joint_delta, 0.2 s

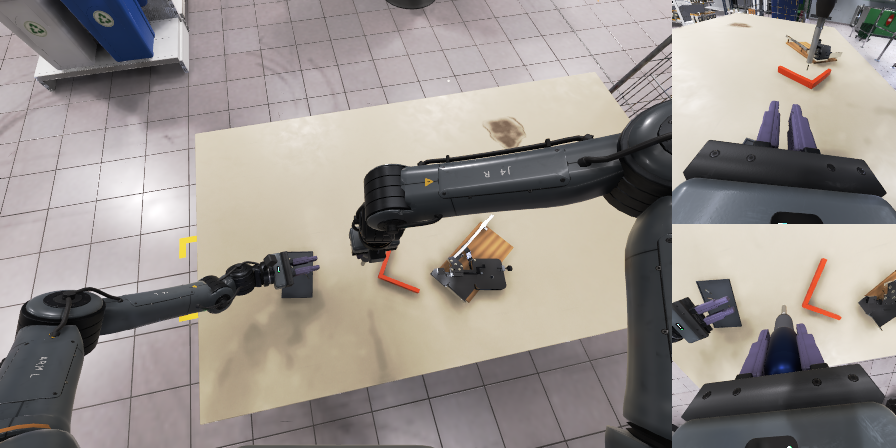R joints 99 19 -120 111 -62 -2 -8, 397 -77 242, 2 0 -100, 14 -99 0, 35. L joints 44 40 -113 78 26 28 -132, 404 67 78, 27 -92 -27, -96 -26 -7, 17. Torso joints 543. Base. Head 0 69. Camera 216 0 890, 36 0 -93, 0 -100 0

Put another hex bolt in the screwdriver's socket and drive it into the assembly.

R511573476539508487493465 L582528445587411367444503 B500500500 E500500
